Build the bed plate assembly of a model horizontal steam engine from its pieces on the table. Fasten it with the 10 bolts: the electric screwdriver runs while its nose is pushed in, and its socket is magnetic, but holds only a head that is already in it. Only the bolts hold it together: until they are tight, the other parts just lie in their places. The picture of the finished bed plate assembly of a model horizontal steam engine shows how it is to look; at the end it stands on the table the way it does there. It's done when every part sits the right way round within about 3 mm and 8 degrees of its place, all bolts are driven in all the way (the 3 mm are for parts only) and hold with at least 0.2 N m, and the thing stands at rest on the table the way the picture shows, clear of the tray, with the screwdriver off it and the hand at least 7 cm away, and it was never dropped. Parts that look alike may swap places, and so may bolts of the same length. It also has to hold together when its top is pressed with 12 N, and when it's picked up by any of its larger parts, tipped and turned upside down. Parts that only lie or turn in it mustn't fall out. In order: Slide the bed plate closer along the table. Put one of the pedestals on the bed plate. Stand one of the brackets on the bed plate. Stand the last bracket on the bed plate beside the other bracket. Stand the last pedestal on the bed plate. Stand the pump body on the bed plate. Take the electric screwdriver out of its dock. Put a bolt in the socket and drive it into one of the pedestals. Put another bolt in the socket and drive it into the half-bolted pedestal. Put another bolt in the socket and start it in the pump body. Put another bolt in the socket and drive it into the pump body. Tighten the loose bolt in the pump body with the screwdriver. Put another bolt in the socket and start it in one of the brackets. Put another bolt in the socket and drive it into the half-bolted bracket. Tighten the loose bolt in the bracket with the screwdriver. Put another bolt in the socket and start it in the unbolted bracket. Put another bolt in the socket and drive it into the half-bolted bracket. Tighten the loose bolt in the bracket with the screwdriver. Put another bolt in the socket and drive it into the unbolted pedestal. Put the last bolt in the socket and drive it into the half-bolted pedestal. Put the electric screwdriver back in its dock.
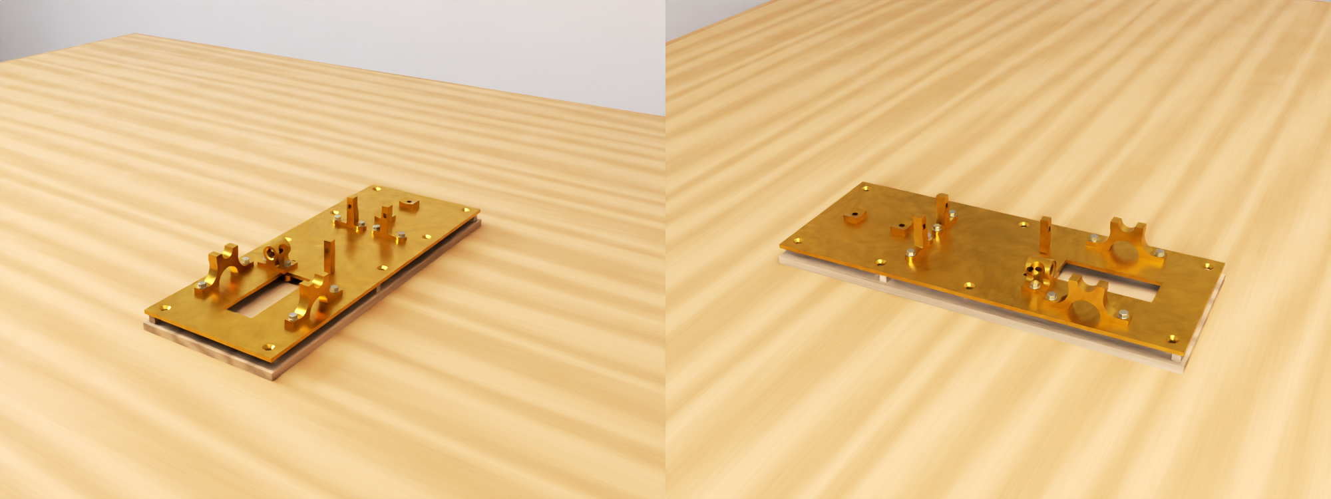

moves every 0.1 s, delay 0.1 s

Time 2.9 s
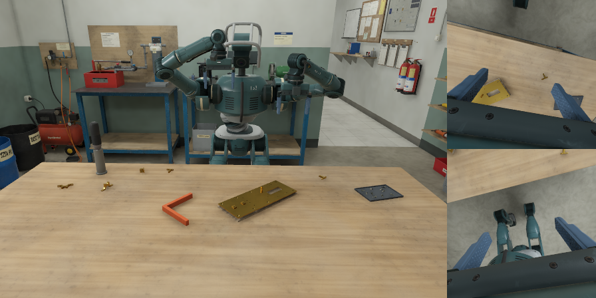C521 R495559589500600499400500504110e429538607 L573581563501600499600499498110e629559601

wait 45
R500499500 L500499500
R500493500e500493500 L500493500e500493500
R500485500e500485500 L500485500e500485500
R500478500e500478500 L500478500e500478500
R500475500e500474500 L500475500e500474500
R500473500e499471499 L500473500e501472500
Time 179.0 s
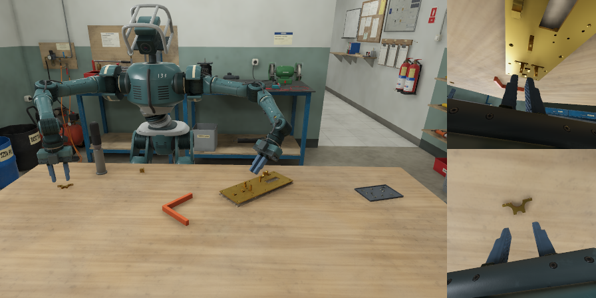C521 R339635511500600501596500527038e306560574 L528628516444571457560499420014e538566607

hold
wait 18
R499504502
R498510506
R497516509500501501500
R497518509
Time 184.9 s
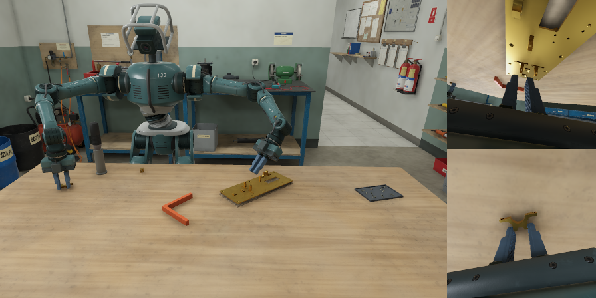C521 R338643514499600501596501527023e305562574 L528628516444571457560499420014e538565607

R501475501
R501472500
R499474500
R499481500
R499488500
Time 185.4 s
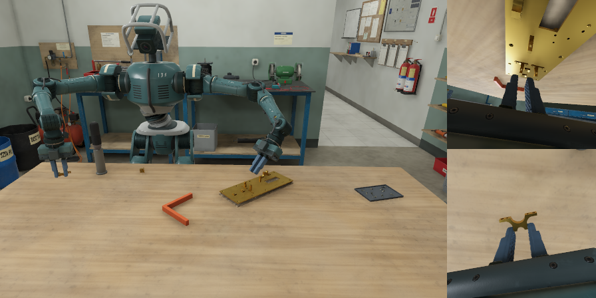C521 R338631514499600501596501527023e303557576 L528628516444571457560499420014e538565607

R500494501
hold
hold
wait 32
R500499500
R500491499 L496499503501503499500
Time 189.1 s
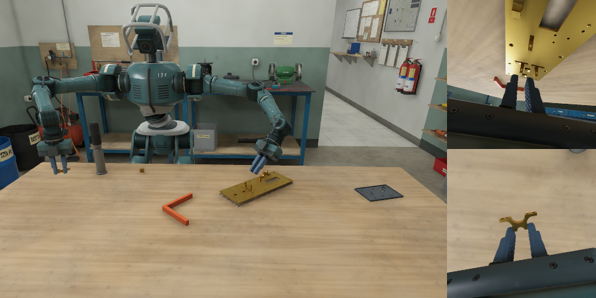C521 R338629514499600501596501527023e302556576 L528628516444571457560499420014e538565607

R500481499 L491498508502507496500
R499470500 L486496515504512494500
R500461501 L481495521505516492500
R500455502e499479505 L475493525505521489500
R500453503 L469490529505524488500e502489505
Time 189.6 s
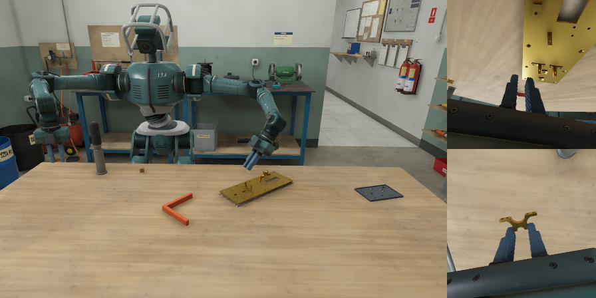C521 R338611514499600501596501527023e301548578 L518626525446581477538499407014e539562609

R500456501 L468489530504525487500
R500462497 L470490529502526486500
R500473497 L471492529501527485500
R501480499 L471490528500527485500
R500489501 L469489529498526486500
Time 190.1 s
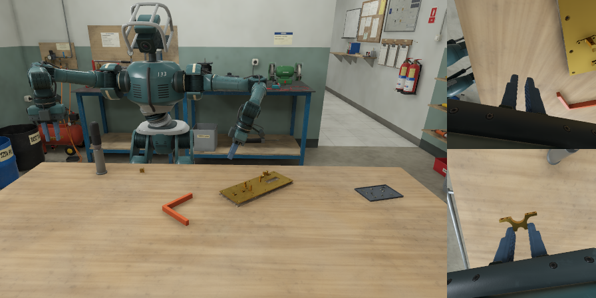C521 R338593514499600501596501527023e303540579 L502620542466594502488498401014e540558611

L466489531497526486500
L468491530496525487500
R500500499 L471492527495524488500
L477493523495521490500
R500500500 L482494519496517492500e498494496
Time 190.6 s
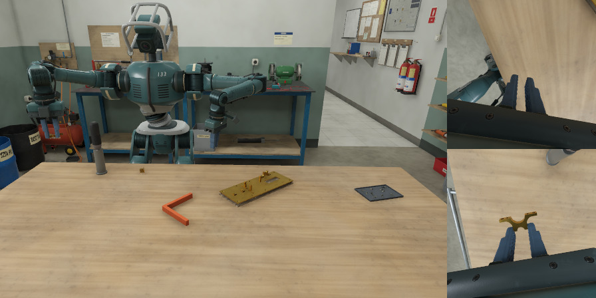C521 R338592514499600501596501527023e303540579 L487616556490599504448498415014e540556611

L487496514497512495500
L492497509498508497500
L496498505499504499500
hold
L500500500500500500500
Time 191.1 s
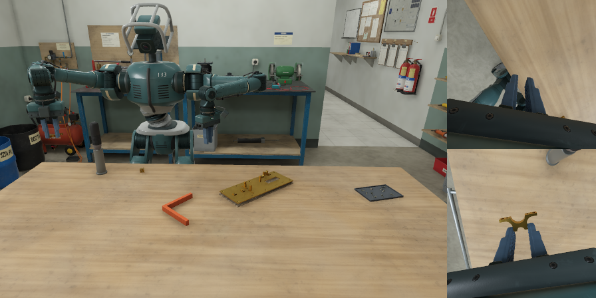C521 R338592514499600501596501527023e303540579 L482614561498600500434499425014e539554610

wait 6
B500501500
B500503500
B500505500
B500507500
B500509500
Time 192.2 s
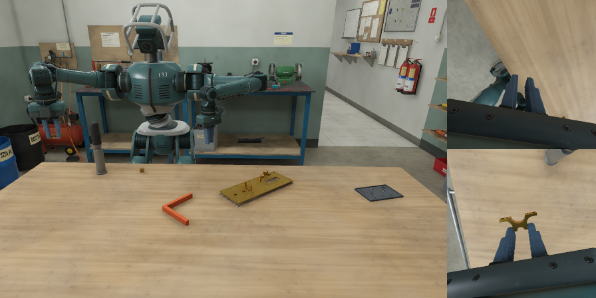C521 R340592514499600501596501527023e305540579 L484614561498600500434499425014e541555609

B500511500
B500513500
B500515500
B500517500
B500519500
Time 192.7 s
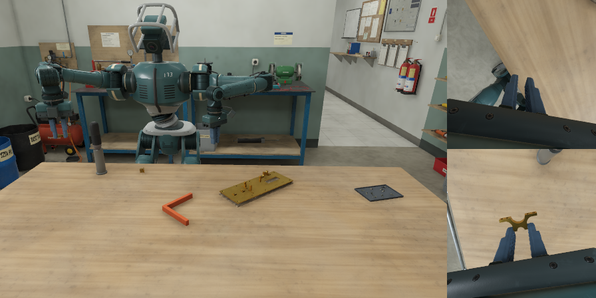C521 R347592514499600501596501527023e312540579 L491614561498600500434499425014e549554609

B500521500
B500523500
B500525500
B500526500
B500527500
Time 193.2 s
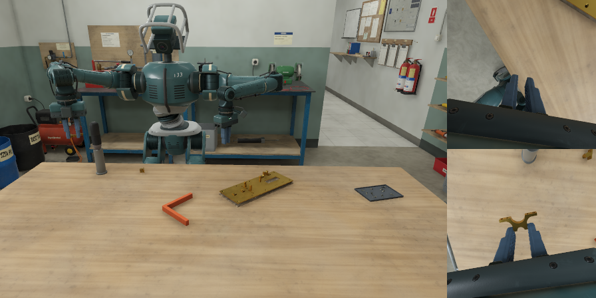C521 R360592514499600501596501527023e325540579 L504614561498600500434499425014e562554609

B500529500
B501531500
B501533500
B500534500
B500534500
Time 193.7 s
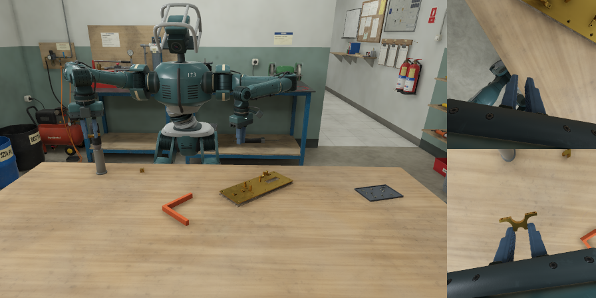C521 R378592513499600501596501527023e343540578 L522614561498600500434499425014e579555609

B500535500
B500536500
B500537500
B500538500
L499500500 B500539500
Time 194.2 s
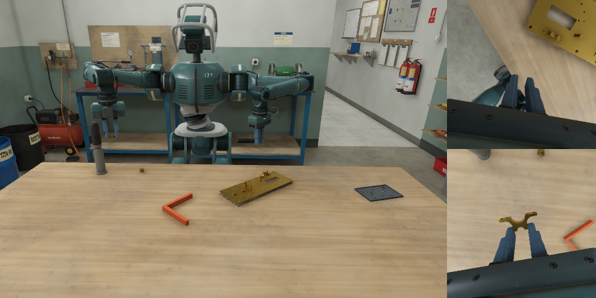C521 R398592513499600501596501527023e363540578 L542614561498600500434499425014e600555609

B500539500
B500539500
B500540500
B500540500
B501540500
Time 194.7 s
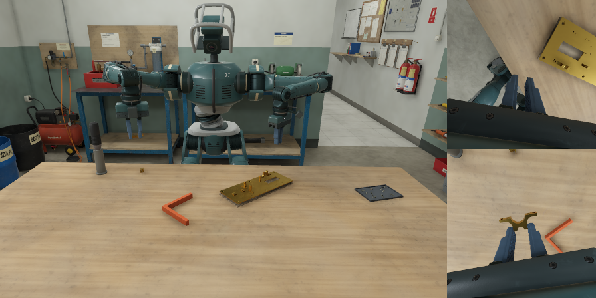C521 R420592513499600501596501527023e385540578 L564614561498600500434499425014e621554608

B501539500
L500500500 B500539500
B500539500
B500539500
B500539500
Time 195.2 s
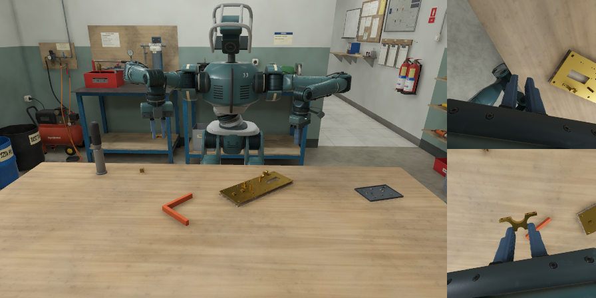C521 R440592513499600501596501527023e402540578 L583614560498600500434499425014e639555608

B500538500
B500536500
B500536500
B500535499
B500534499
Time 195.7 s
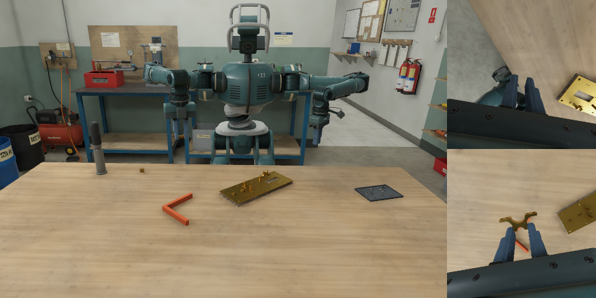C521 R462592512499600501596501527023e427540577 L606614560498600500434499425014e664555608

B500532500
B500531501
B500530500
B501529500
B501527500
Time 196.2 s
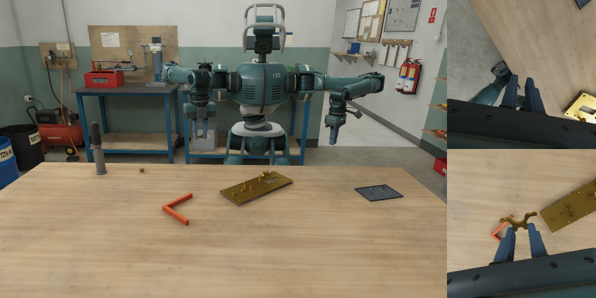C521 R479592512499600501596501527023e444540577 L623614560498600500434499425014e681555608

B500525500
B500523500
B500522500
B500520500
B500518500
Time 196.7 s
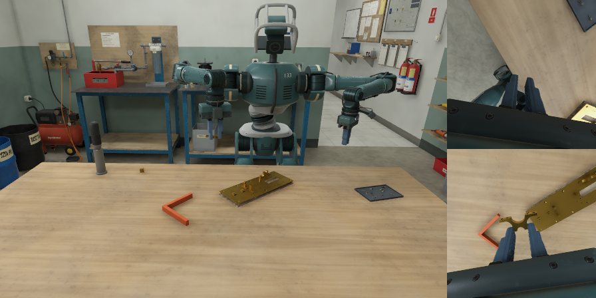C521 R492592512499600501596501527023e457540577 L636614559498600500434499425014e693555607

B500516500
B500514500
B500512500
B500510500
B500508500
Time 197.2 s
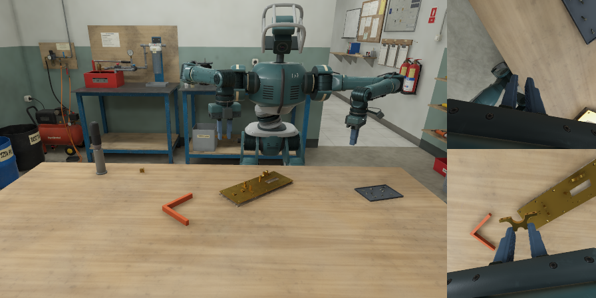C521 R499592512499600501596501527023e464540577 L643614559498600500434499425014e701555607

B500506500
B500504500
hold
hold
hold
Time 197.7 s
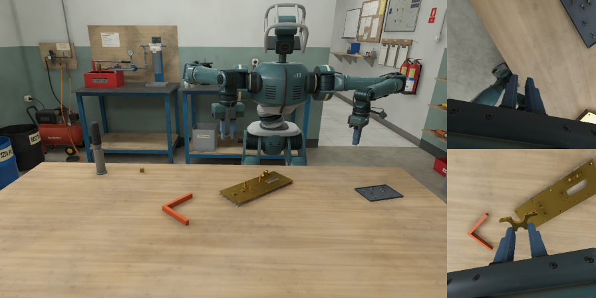C521 R501592512499600501596501527023e466540577 L645614559498600500434499425014e703555607

hold
hold
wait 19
R500503503500504500500
R500508506500509500500
R499513510500515500500
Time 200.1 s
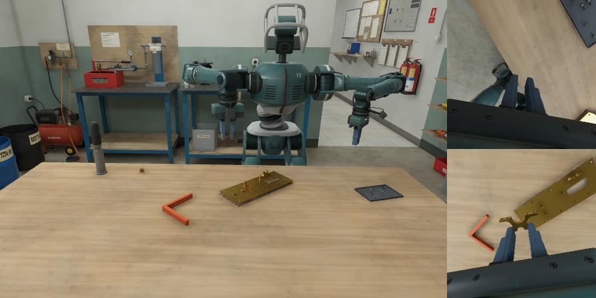C521 R501593513499600501598501520023e465541578 L645614559498600500434499425014e703555607

R498517513500519500500
R498522516500524500500
R498525518500528500500
R498525519499529500500
R498523520499530500500
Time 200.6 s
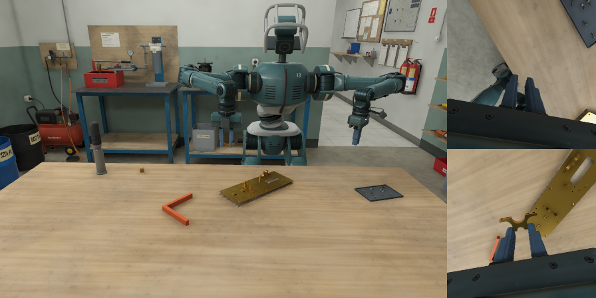C521 R501605523499600500596501474023e458545583 L645614559498600500434499425014e703555607

R499524520500531499500
R499526520500531499500e491506510
R499526520500530500500
R499524521500530500500
R498521521500530500500
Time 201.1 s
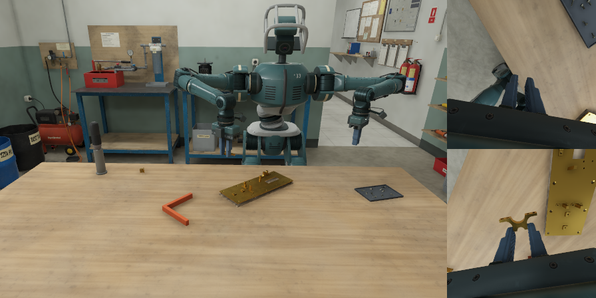C521 R501618533500600500570500429023e454548588 L645614559498600500434499425014e703555607

R498516520500530500500
R498517519500530500500
R499521519500530500500
R499526519500528500500e496506506
R498530518501525500500
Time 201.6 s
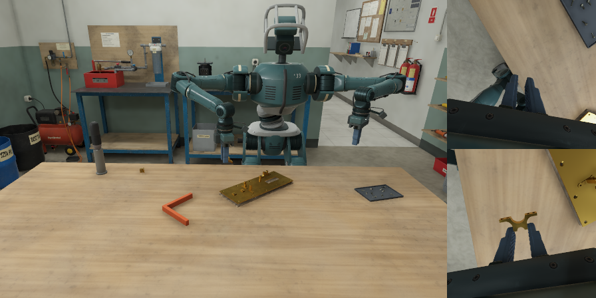C521 R501631545500600499516499401023e449553594 L645614559498600500434499425014e703555607

R498529513500518500500
R498527507500510500500
R499521503500505500500
R500515501
R500508500
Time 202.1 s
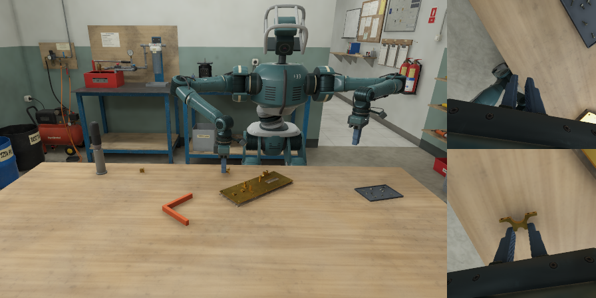C521 R500644548500600500496500400023e449557593 L645614559498600500434499425014e703555607

hold
hold
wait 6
R500501500
R501503500
R502504500
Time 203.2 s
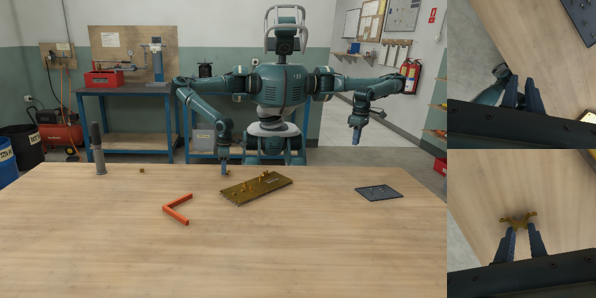C521 R500645548500600500496500400023e449558593 L645614559498600500434499425014e703555607

R501504500
hold
R500501500
hold
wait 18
R500500500500500501515
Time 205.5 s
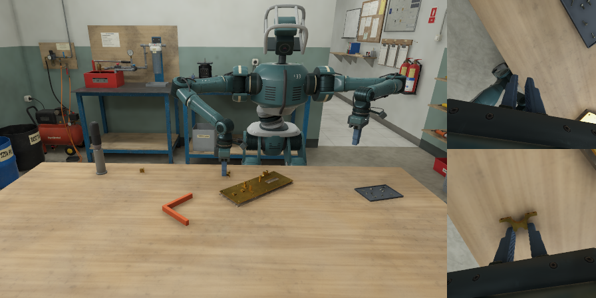C521 R501646548500600500496500400023e450558593 L645614559498600500434499425014e703555607

R500500500500500501513
hold
hold
R501496500
R501488499
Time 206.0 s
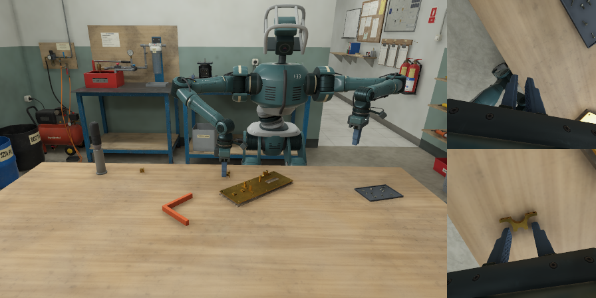C521 R501646548499600500497500400036e450558592 L645614559498600500434499425014e703555607

R501483499
R500484500
R500489501
R500495500
hold
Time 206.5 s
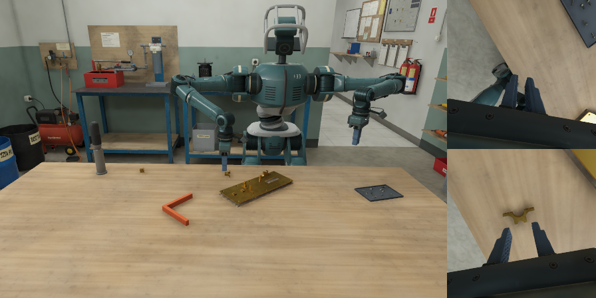C521 R501639548499600499497499400036e449556594 L645614559498600500434499425014e703555607

hold
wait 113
R500500500500500499505
R499497500500500497500
R497494501500500494500
R496490501500500489497
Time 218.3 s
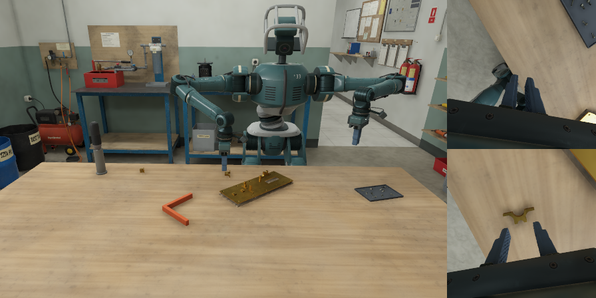C521 R501638548502600500497500400041e447556597 L645614559498600500434499425014e703555607

R495487500499500486500
R494488500499501486500
R496491500500501487500
R499498500500500492500
R501505500500500497500
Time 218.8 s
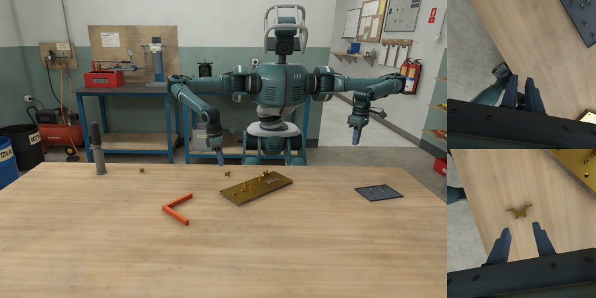C521 R498632548526597499495500400038e442558607 L645614559498600500434499425014e703555607

R501505500
hold
hold
hold
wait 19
R501502500500500497500
